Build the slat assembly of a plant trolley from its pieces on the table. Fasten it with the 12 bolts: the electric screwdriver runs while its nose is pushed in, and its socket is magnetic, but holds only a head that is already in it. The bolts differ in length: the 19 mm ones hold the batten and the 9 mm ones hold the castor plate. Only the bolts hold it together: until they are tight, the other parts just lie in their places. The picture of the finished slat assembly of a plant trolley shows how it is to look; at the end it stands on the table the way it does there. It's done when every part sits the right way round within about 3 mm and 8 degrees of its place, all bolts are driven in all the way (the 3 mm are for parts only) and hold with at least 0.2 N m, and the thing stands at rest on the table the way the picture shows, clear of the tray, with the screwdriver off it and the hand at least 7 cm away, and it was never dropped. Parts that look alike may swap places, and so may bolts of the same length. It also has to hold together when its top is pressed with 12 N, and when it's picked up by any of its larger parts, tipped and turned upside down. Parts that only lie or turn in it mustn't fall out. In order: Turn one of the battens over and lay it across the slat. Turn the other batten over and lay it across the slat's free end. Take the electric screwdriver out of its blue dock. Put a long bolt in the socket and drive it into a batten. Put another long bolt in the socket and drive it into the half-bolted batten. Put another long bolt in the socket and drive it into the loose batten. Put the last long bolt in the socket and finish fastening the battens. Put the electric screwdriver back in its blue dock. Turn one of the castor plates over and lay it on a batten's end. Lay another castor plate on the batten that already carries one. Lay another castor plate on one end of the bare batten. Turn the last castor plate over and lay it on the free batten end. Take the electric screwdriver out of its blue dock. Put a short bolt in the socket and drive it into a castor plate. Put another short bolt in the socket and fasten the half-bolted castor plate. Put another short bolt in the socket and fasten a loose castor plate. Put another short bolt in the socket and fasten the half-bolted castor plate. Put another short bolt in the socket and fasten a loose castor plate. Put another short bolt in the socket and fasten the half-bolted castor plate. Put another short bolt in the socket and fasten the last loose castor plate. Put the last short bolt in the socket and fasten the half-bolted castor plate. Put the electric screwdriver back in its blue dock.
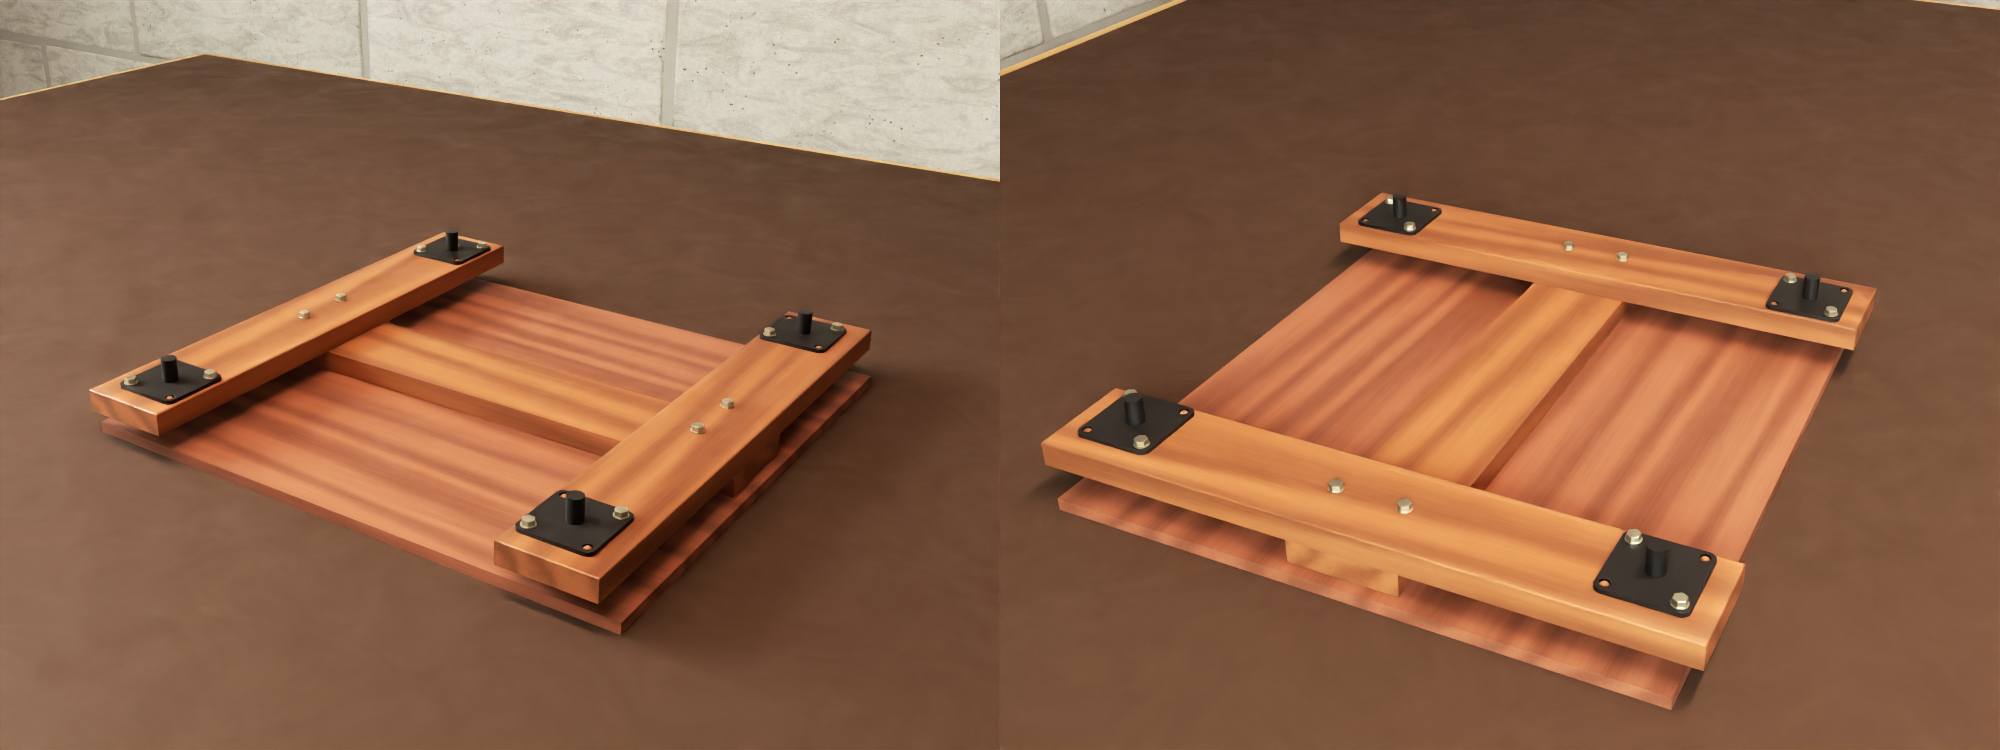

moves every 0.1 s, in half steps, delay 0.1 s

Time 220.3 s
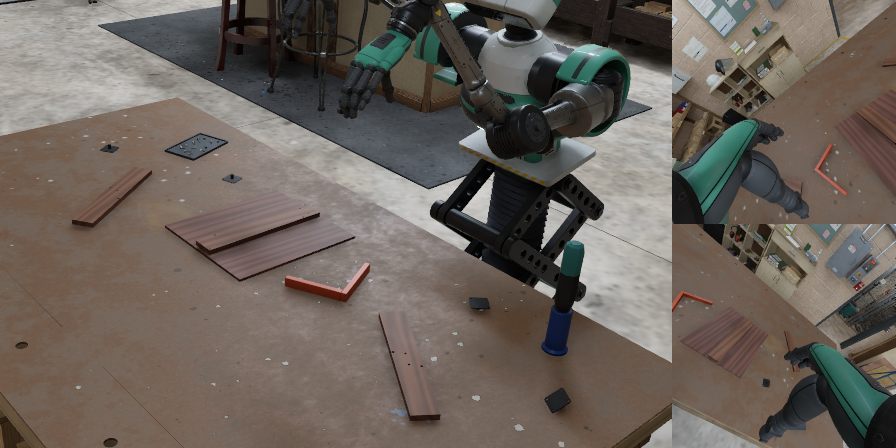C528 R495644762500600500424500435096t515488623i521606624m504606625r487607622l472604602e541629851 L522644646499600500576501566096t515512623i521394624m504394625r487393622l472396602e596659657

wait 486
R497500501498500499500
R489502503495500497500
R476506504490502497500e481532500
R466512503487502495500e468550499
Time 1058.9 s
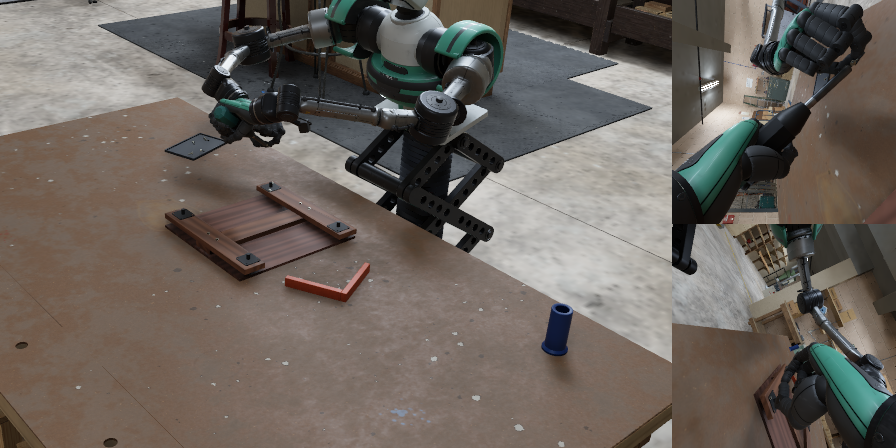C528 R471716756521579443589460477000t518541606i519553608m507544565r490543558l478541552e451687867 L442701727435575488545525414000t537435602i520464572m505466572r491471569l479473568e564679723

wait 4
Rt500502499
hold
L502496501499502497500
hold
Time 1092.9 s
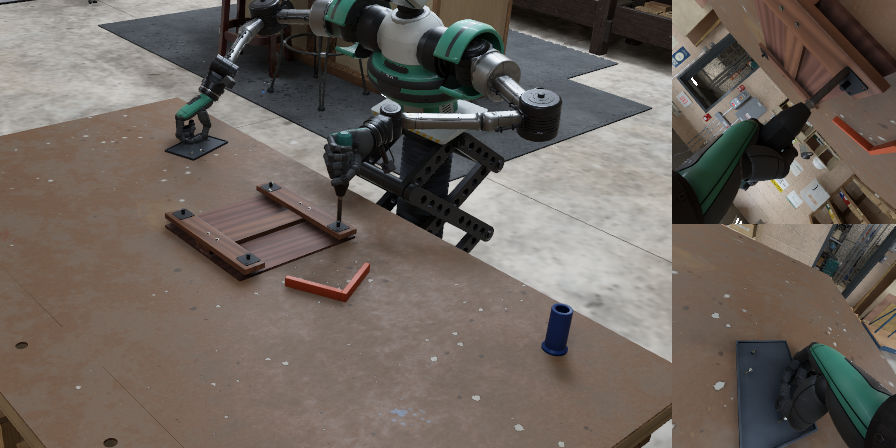C528 R418739807510597479408501460000t518540605i519553607m506544573r490540565l479539559e459676908 L513695675494511401597479492000t537435602i520464572m505466572r491471569l479472568e622674721

Rm500500497r500500497l501501497
Rm500500497r500500497
Rm500500497r500500497l500500498
Rm500500497r500501497l500500498
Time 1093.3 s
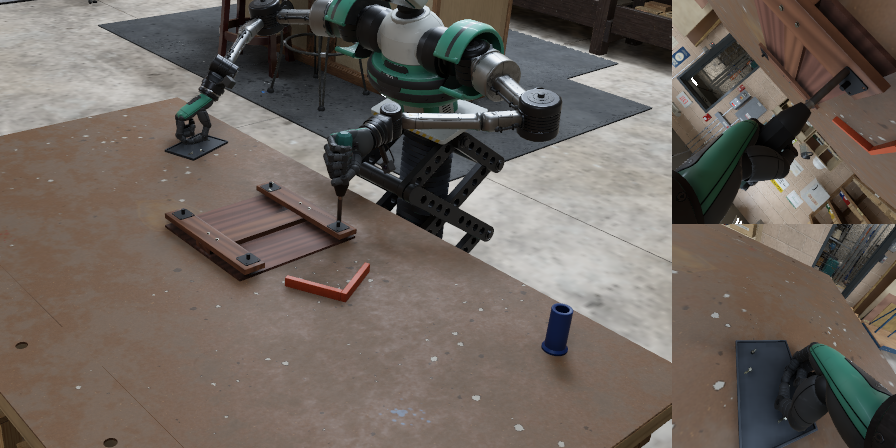C528 R418739807510597479408501460000t518540605i520553607m506544569r490540561l479540555e459676909 L513695675494510401597479492000t537435602i520464572m505466572r491471569l479472568e622674721

Rm500500497
Rl500501499
Rm500501498r499501499l500501499
Rt500502499
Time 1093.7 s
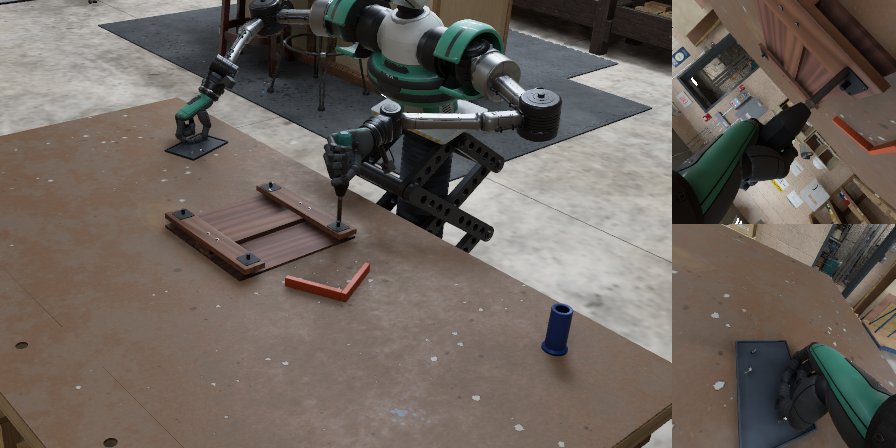C528 R418739807510597479408501460000t518540605i520553607m507544566r491541558l479540553e459676909 L513695675494510401597479492000t537435602i520464572m505466572r491471569l479472568e622674721

R500500500l500501499 L498510499503500499500
R502492501r500501499 L498508496505500499500
R499478502 L497506493508500498500
R500468500 L497504493508500498500
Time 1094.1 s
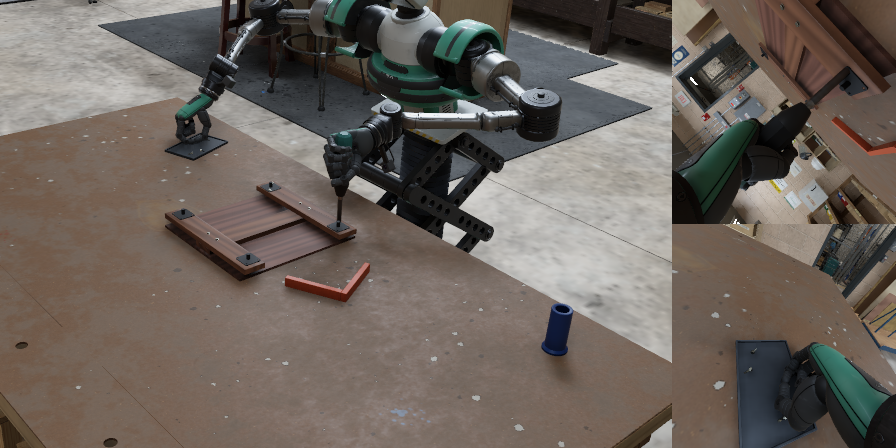C528 R418739807510597479408501460000t518540605i520553607m506545564r490542557l479541552e459676909 L513696674494512401597479492000t537435602i520465572m505466572r491471569l479472568e622674721

R500466500 L497506489511500497500
R502470501 L497510486514502497500
R502480501 L496512484515502498500
L497510482517500499500
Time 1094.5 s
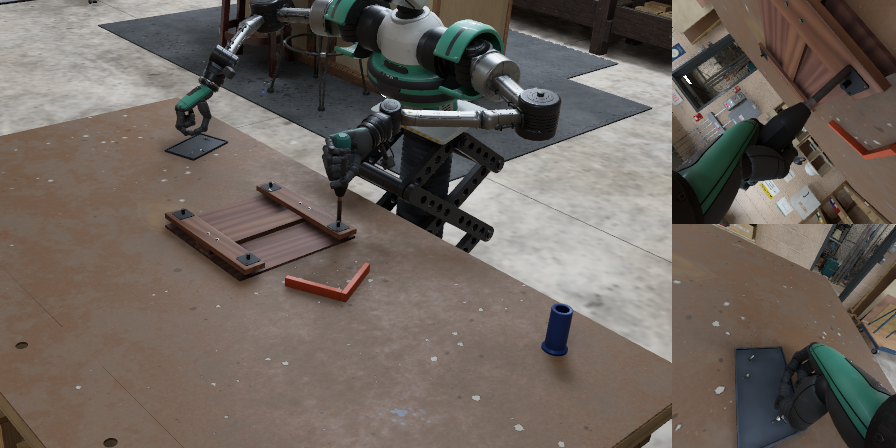C528 R419732808510597479408501460000t518540605i520553607m506545564r490542557l478541552e459675910 L512696672495520402597478490000t537435602i520464572m505466572r491471569l479472568e621673721

L497510482518500497500
R498500499 L497510482518500497500
L497510482516500496500
L496510484515500498500
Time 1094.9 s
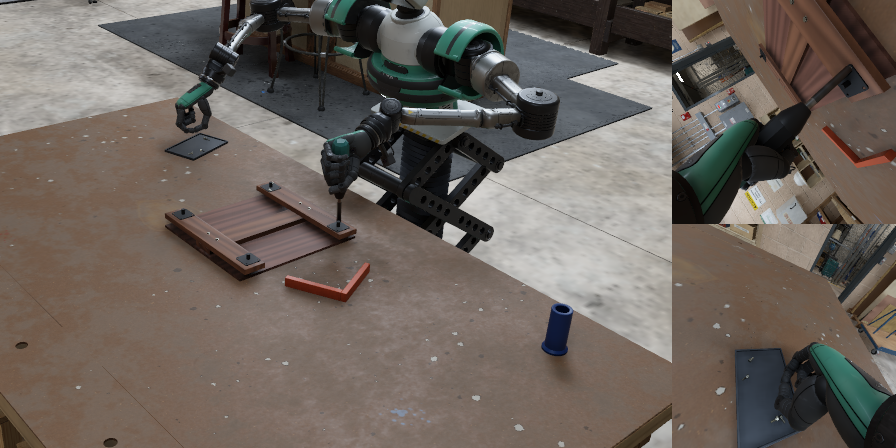C528 R419731807510597479408501460000t518540605i520553607m506545564r490542557l478541552e459674910 L511699668495532405597478487000t537435602i520464572m505466572r491471569l479472568e620673720

L498508485515500498500
L498506487514500499500
L498502487513500498500
L497498486513500498500
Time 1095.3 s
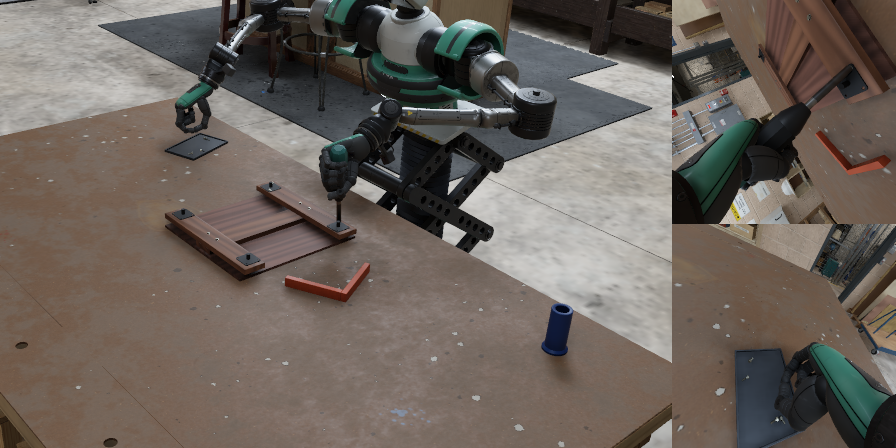C528 R418731807510597479408501460000t518540605i520553607m506545564r490542557l478541552e459674910 L511701664496542409596478485000t537435602i520464572m505466572r491471569l479472568e618672719

L498490487513500498500
L501486491513500498500
L501486494510500499500
hold
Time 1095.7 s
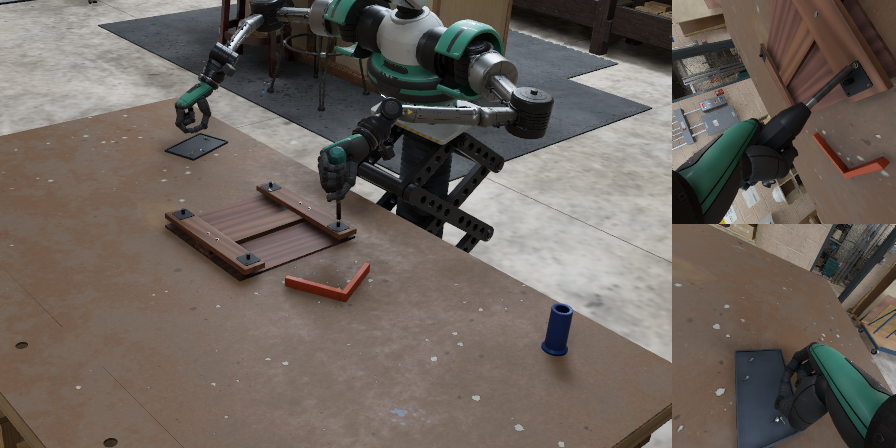C528 R418731807510597479408501460000t518540605i520553607m506545564r490542557l478541552e459674910 L510701662496548413596477483000t537435602i520464572m506466572r491471569l479472568e616672719

hold
hold
hold
Lt497492495
hold
hold
hold
hold
hold
hold
hold
hold
hold
hold
hold
Lr498489480
hold
hold
hold
hold
Lr499489480
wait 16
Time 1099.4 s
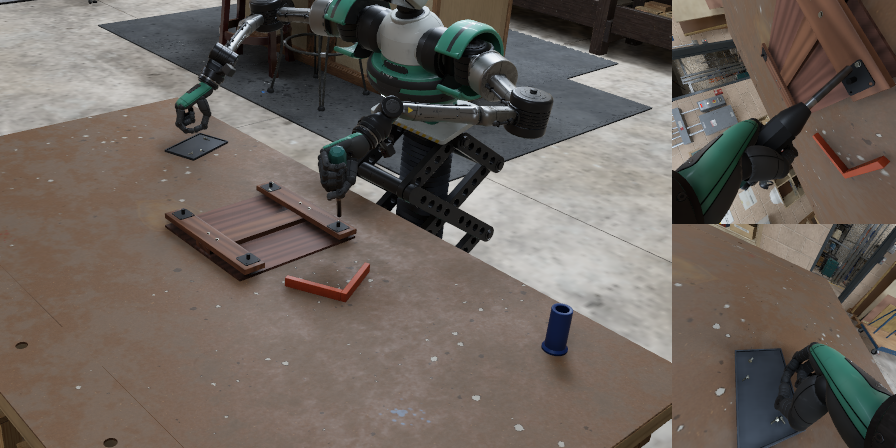C528 R418731807510597479408501460000t518540605i520553607m506545564r490542557l478541552e459674910 L510700661496551414596478483000t537435602i520464572m506466572r491471569l479472568e615671719

hold
hold
hold
Li501491479
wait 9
R503498499500498500500
R506498494499492502500
R511496490499488506500
R514496488498484508500
R517496487498482508500
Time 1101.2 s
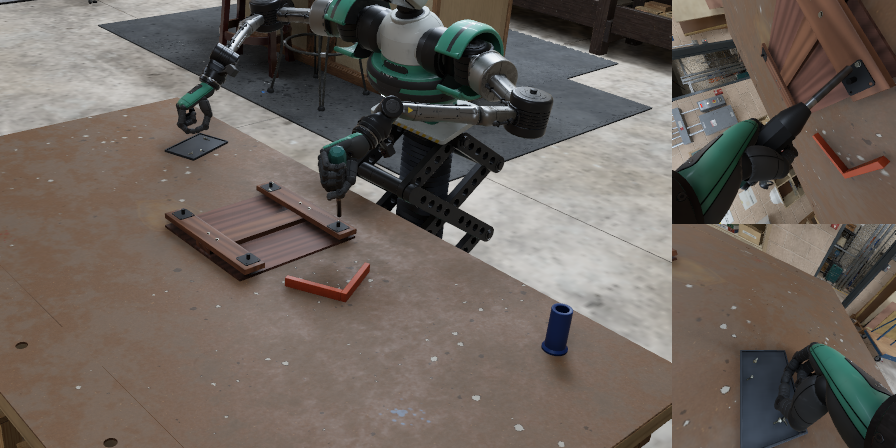C528 R419731806509597480410499456000t518540605i520553607m506545564r490542557l478541552e459675910 L510700661496551414596478483000t537435602i519464572m506466572r491471569l479472568e615671719

R516496484498480508500
R519496484498478508500 Lm499490482
R522494483498478508500
R523496486498478508500
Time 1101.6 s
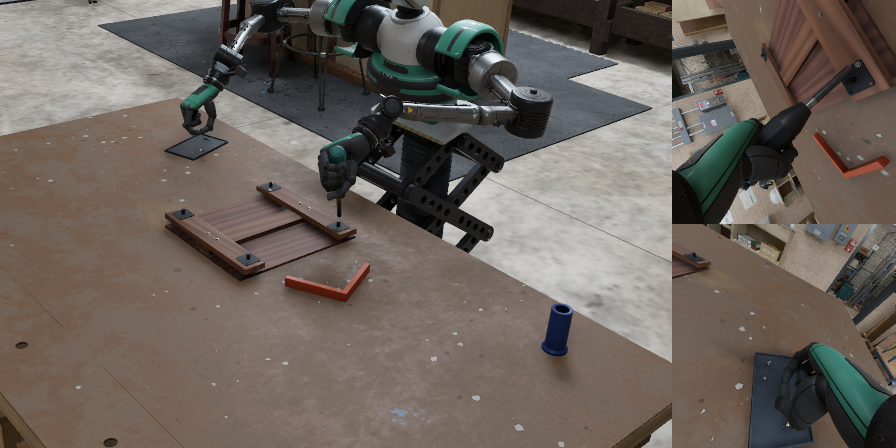C528 R424730802506598479419493442000t518540605i520553607m506545564r490542557l478541552e460675910 L510700661496551414596478483000t537435602i519464572m505466572r491471569l479472568e615671719

R520496486497478510500 Li502492479
R520496486497480510500 Lm500490482
R520496486498480508500
R520496486498478508500
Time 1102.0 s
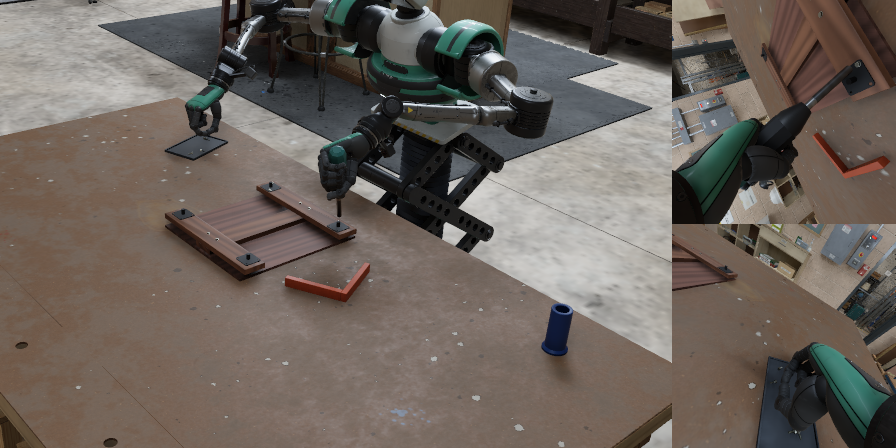C528 R428729799503598478430487430000t518540605i520553607m506545564r490542557l478541552e460675910 L510700661496551414596478483000t537435602i520464572m505466572r491471569l479472568e615671719

R520494486498478508500
R521492485498480508500
R521492485497480510500
R521492485497478510500
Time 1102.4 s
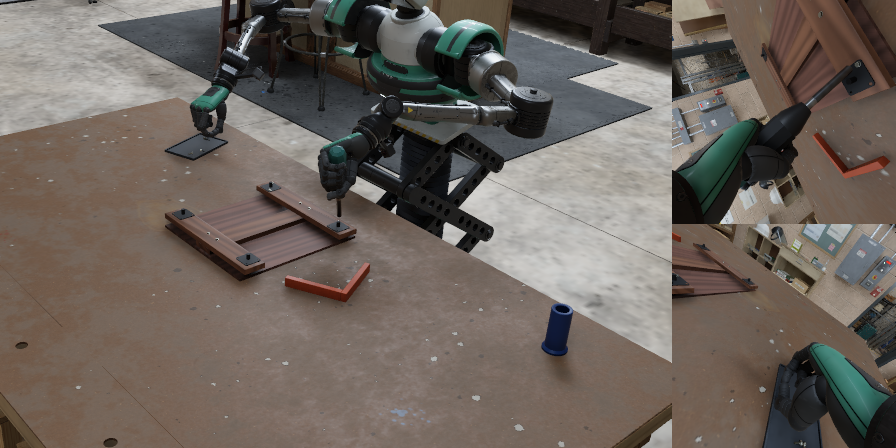C528 R432728796501597477442482420000t518540605i520553607m506545564r490542557l478541552e460675910 L510700661496551414596478483000t537435602i520464572m505466572r491471569l479472568e615671719

R520494486499478509500
R519494484498478508500
R519496484498478508500
R521498485498480508500
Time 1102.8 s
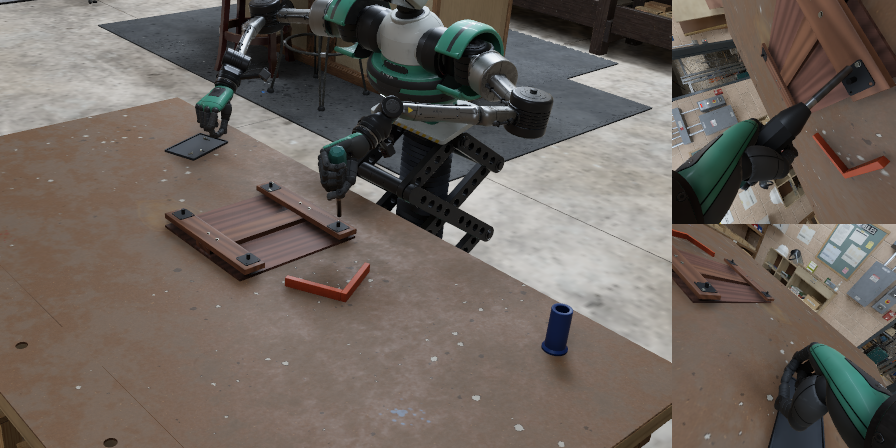C528 R436727792498597476457477413000t518540605i520553607m506545564r490542557l478541552e459675909 L510700661496551414596478483000t537435602i520464572m505466572r491471569l479472568e615671719

R521496485498480508500
R521496485498478508500
R519496484498478508500e495494490
R519496484498480508500 Lm500490482
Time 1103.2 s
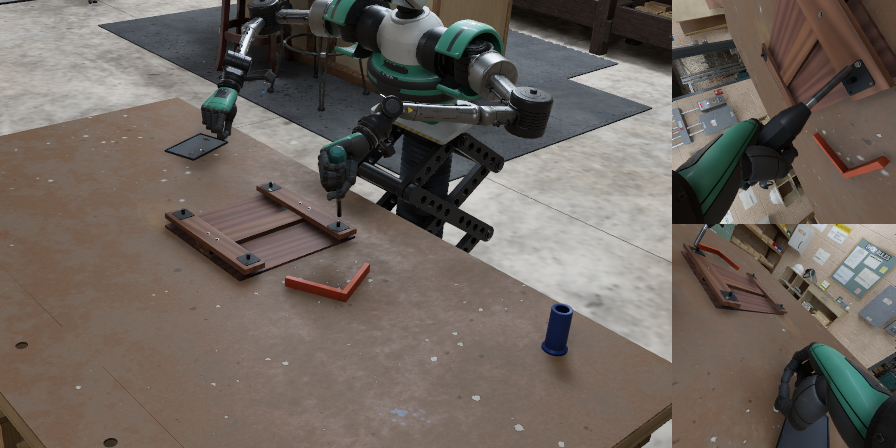C528 R440727789496596474473474407000t518540605i520553607m506545564r490542557l478541552e458676908 L510700661496551414596478483000t537435602i520464572m505466572r491471569l479472568e615671719

R519494484497480510500
R520496486497478510500
R518494485498478508500
R518494485499480509500
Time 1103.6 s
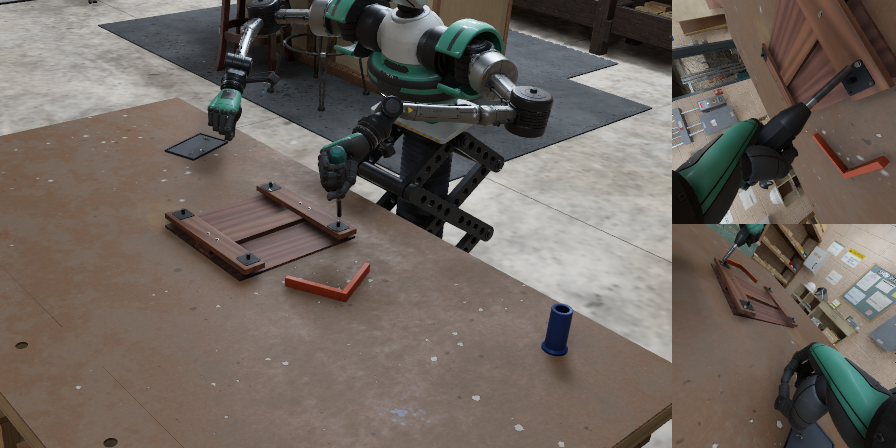C528 R444726785494596471489471405000t518540605i520553607m506545564r490542557l478541552e457676905 L510700661496551414596478483000t537435602i520464572m505466572r491471569l479472568e615671719

R521494485499480509500
R521494485498478508500
R518496485498478508500
R518496485498478508500
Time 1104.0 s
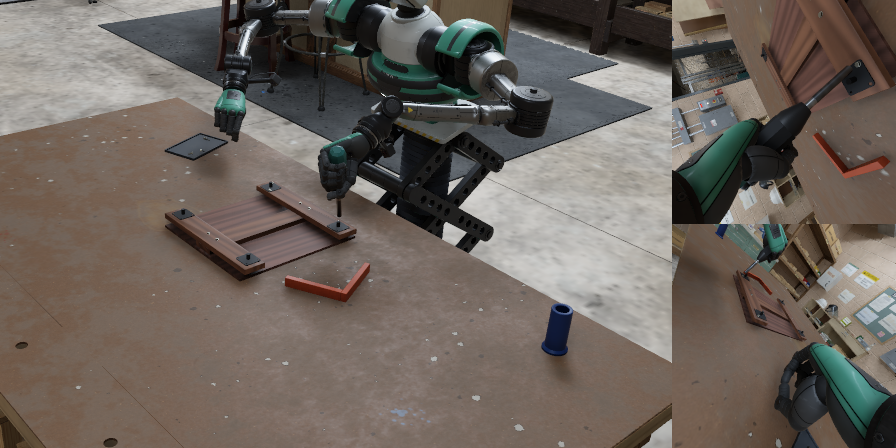C528 R448725782493595469506470405000t518540605i520553607m506545564r490542557l478541552e456676903 L510700661496551414596478483000t537435602i520464572m505466572r491471569l479472568e615671719

R520498486498478508500
R520498486498480508500
R520498486497480510500
R520496486497478510500
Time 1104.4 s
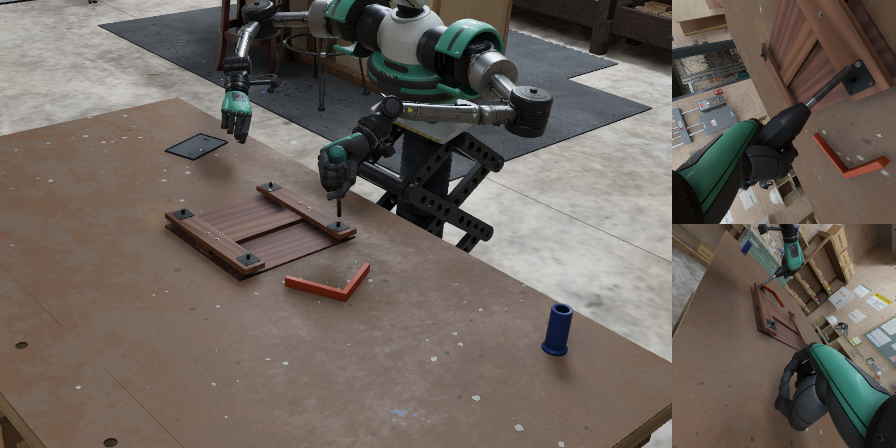C528 R452725778492594467522469407000t518540605i520553607m506545564r490542557l478541552e455677900 L510700661496551414596478483000t537435602i520464572m505466572r491471569l479472568e615671719

R520494486498478508500
R518492485498478508500 L498490503
R518494485498480508500 L491472511504504500500
R519494484498480508500 L478462524508508502500t498491495
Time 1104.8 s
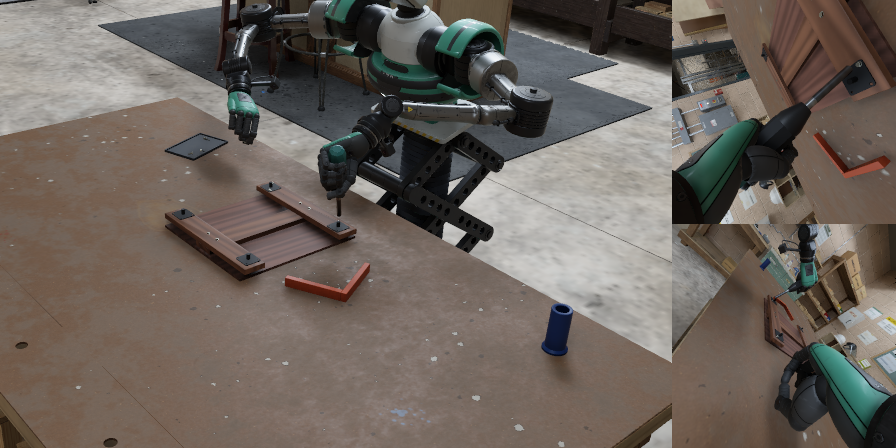C528 R456724775491593463538469413000t518540605i520553607m506545564r490542557l478541552e454678897 L510699661496551414596477482000t537435602i520464572m505466572r491471569l479472568e615671719

R519494484499480509500 L460472548513518505500
R519496484499478509500 L442492566517524506500
R521496485498478508500e493500477 L431504575520528505500e467500492
R521496485498478508500 L428506578520528505500
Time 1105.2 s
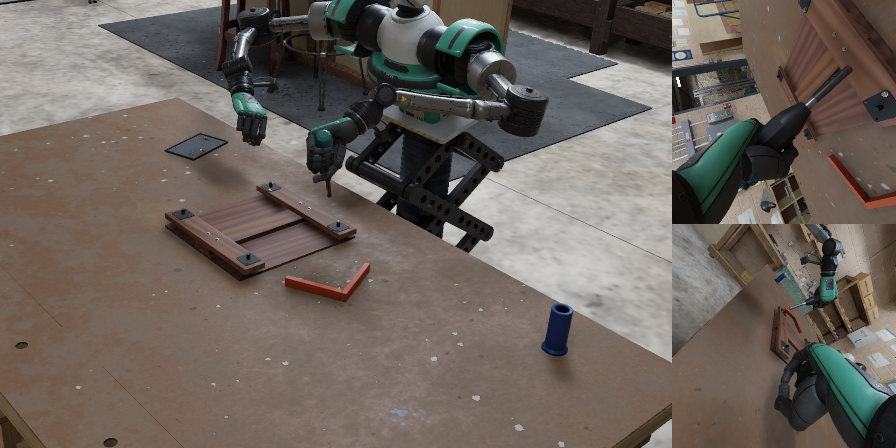C528 R460723771491592461553471420000t518540605i520553607m506545564r490542557l478541552e453680892 L500696672483558420593483468000t537435603i520464572m505466572r491471569l479472568e612670718

R518492485497480510500 L427502575520528505500
R518492485497480510500 L428500573520528505500
R517494487498478508500 L428500573521530508500t497491494i501491479
R519496488498478508500 L427502575521530508500e448506497
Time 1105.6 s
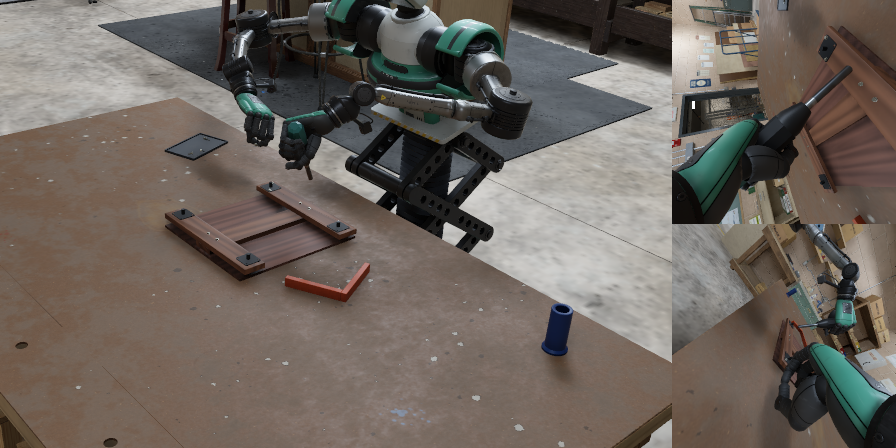C528 R463722768491590458565474429000t518540605i520553607m506545564r490542557l478541552e452680887 L486697686468566432586491450000t537435603i520465572m505466572r491471569l479472568e603672716

R518498485499480509500 L428504573520528505500l498487479
R518496485499480509500 L428506573520528505500t497491494
R517494483498478508500 L427506571519528507500
R519494484498478508500 L427502571519528507500
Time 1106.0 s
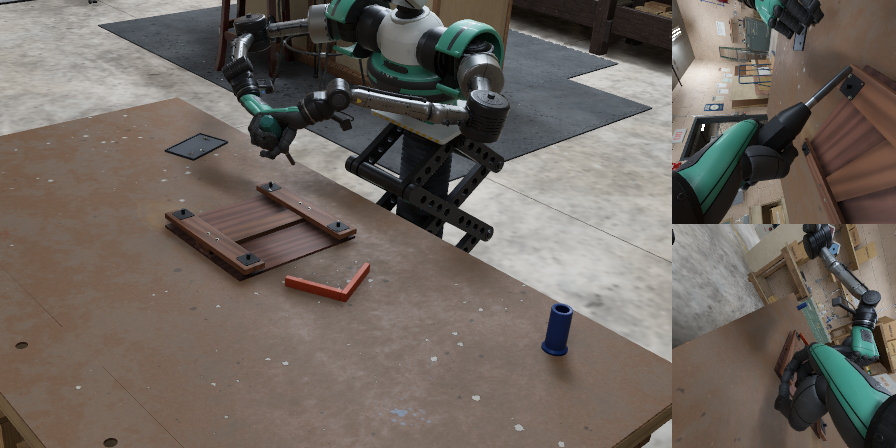C528 R467721764492589456578478441000t518540605i520553607m506545564r490542557l478541552e451682882 L467699704450573453572504431000t537435602i520464572m505466572r491471569l479472568e591674716

R518494485498480508500 L424500573520530505500e424518515
R514490485498482508500 L422498575520530505500
R506488483499486506500 L429500572517528506500
R501482479500490504500e499488471 L440498562517524506500
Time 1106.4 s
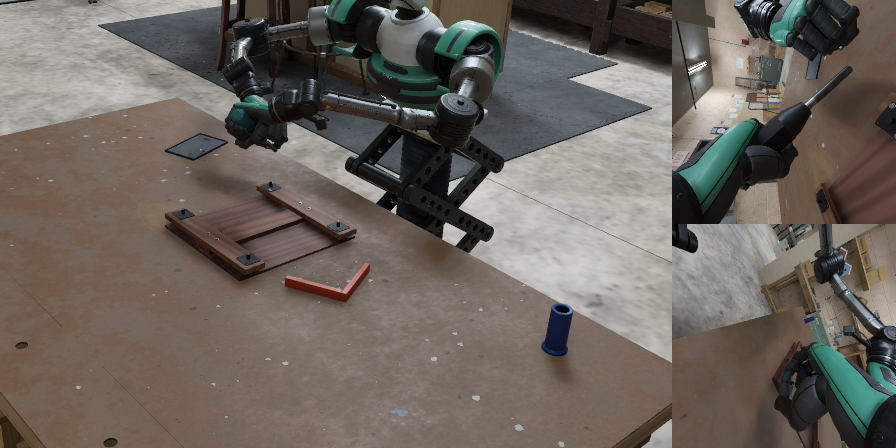C528 R470720761494588453587482454000t518540605i520553607m506545564r490542557l478541552e451683876 L450700719439575474556517419000t537435602i520464572m505466572r491471569l479472568e575678719

R495480478 L458502547514518504500
R492480479499498502500 L474500531508512502500
R494488487 L489502514
L497496505
